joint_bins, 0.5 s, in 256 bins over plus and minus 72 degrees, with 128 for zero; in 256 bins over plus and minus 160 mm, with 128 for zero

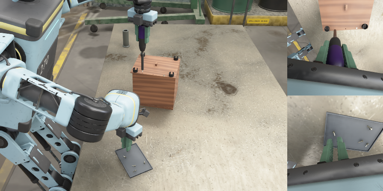R joints 100 31 -118 105 -103 67 26, 399 -158 39, -6 -8 -99, 79 -62 0, 12. L joints 118 37 -83 104 -79 100 -49, 454 154 352, 0 0 -100, 88 -47 0, 30. Torso joints 471. Base. Camera 485 -937 881, -2 80 -60, 100 2 0

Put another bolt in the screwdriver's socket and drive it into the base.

128 128 128 128 128 128 128 27 127 128 127 129 127 127 128 1 128 128 128 128
